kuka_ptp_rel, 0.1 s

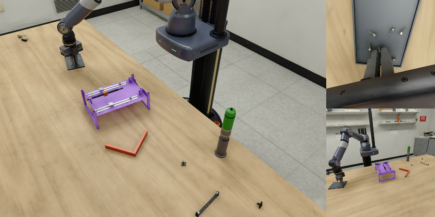R joints 35 80 50 0 50 46, 542 -342 16, -1 1 -100, -99 -14 1, 6. Torso joints 590. Base. Camera 936 974 842, -46 -58 -67, -79 61 1

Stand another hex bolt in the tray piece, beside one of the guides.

PTP_REL {A1 0.00, A2 -0.59, A3 0.38, A4 0.00, A5 0.22, A6 0.00}
GRIP(0.0)
